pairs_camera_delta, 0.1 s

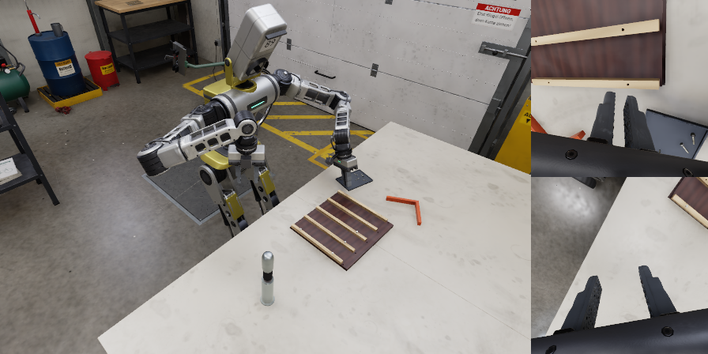R -59 6 1104, 0 77 63, 100 1 -1, 44. L 348 26 1432, 20 91 37, -36 -29 89, 12. Base. Camera 1011, 0 -77 -63

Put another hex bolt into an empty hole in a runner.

R: position x=+0 y=+0 z=+0 | L: position x=+36 y=-22 z=+27 rotation rx=+7.4 ry=+8.0 rz=-3.4
